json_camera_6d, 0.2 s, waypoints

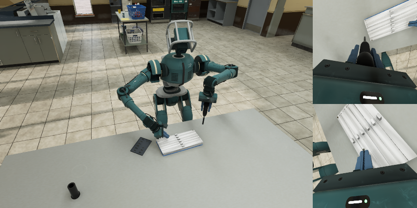R 76 229 1309, 61 54 58, -4 75 -66, 2. L 329 36 1236, 0 82 57, -97 -14 20, 35. Base. Camera 999, 0 -82 -57
{"right": {"position": [0.076, 0.229, 1.309], "rotation": [0.794, -0.376, -0.477, -0.038, 0.753, -0.656], "gripper": 0.002}, "left": {"position": [0.329, 0.036, 1.236], "rotation": [-0.242, 0.554, -0.797, -0.970, -0.135, 0.200], "gripper": 0.035}, "base": [0.000, 0.000, 0.000]}

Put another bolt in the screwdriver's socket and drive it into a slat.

{"right": {"position": [0.171, 0.206, 1.313], "rotation": [0.494, -0.686, -0.534, 0.188, 0.684, -0.705], "gripper": 0.000}, "left": {"position": [0.329, 0.035, 1.236], "rotation": [-0.242, 0.555, -0.796, -0.970, -0.136, 0.200], "gripper": 0.000}, "base": [0.000, 0.000, 0.000]}
